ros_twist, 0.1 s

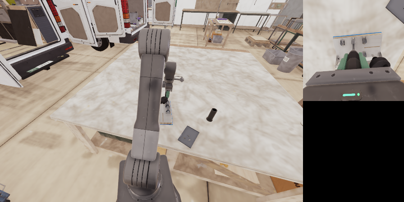R 576 -222 164, -1 1 -100, -98 18 1, 32. Base. Camera -86 -12 736, 72 -10 -68, -13 -99 0

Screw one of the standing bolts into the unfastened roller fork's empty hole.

twist: {linear: {x: -0.004, y: -0.002, z: -0.005}, angular: {x: 0.00, y: 0.00, z: 0.00}}
gripper: {position: 0.000}
cmd_vel: {linear: {x: 0.000, y: 0.000}, angular: {z: 0.00}}
